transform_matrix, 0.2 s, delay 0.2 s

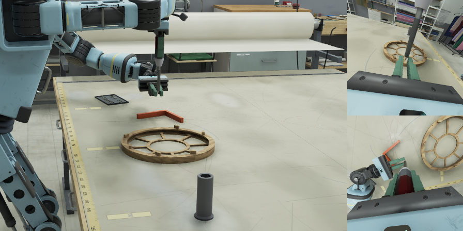R 495 48 273, 0 0 -100, -9 -100 0, 32. L 495 58 121, -1 -99 -14, -100 1 0, 12. Base. Camera 29 -1913 620, 25 93 -28, 97 -25 2
right matrix: 0.996 -0.087 -0.002 0.495 -0.087 -0.996 0.004 0.048 -0.003 -0.003 -1.000 0.273; gripper: 0.032
left matrix: -0.001 -1.000 -0.014 0.495 -0.144 0.014 -0.990 0.058 0.990 0.001 -0.144 0.121; gripper: 0.012
base: 0.000 0.000 0.000

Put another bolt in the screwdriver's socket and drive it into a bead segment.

right matrix: 0.996 -0.087 -0.002 0.500 -0.087 -0.996 0.003 0.038 -0.002 -0.003 -1.000 0.282; gripper: 0.000
left matrix: 0.038 -0.999 -0.021 0.493 -0.169 0.014 -0.985 0.081 0.985 0.041 -0.169 0.123
